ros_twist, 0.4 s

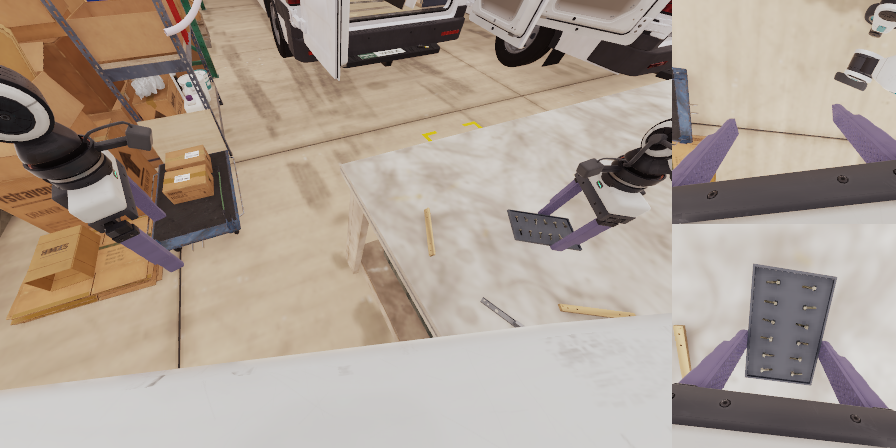R 394 -585 82, 1 -1 -100, 95 -31 1, 96. L 400 300 183, 0 0 -100, -87 -50 0, 128. Base. Camera 142 -8 556, 56 -6 -82, -11 -99 0

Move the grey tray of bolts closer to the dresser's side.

right_twist: {linear: {x: -0.065, y: 0.128, z: 0.003}, angular: {x: 0.00, y: 0.01, z: 0.60}}
right_gripper: {position: 0.086}
left_twist: {linear: {x: 0.000, y: 0.000, z: 0.000}, angular: {x: 0.00, y: 0.00, z: 0.00}}
left_gripper: {position: 0.128}
cmd_vel: {linear: {x: 0.000, y: 0.000}, angular: {z: 0.000}}
